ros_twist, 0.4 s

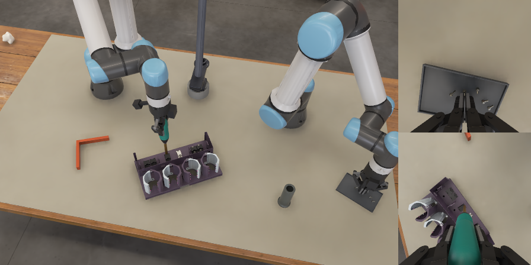R 380 -54 971, -1 1 -100, -100 8 1, 36. L 386 708 790, 7 -1 -100, 24 97 0, 2. Camera 1122 219 2011, -58 -11 -81, -19 98 0

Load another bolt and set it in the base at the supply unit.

right_twist: {linear: {x: 0.000, y: 0.003, z: -0.010}, angular: {x: 0.00, y: 0.00, z: 0.00}}
right_gripper: {position: 0.026}
left_twist: {linear: {x: 0.000, y: 0.000, z: 0.000}, angular: {x: 0.00, y: 0.00, z: 0.00}}
left_gripper: {position: 0.000}
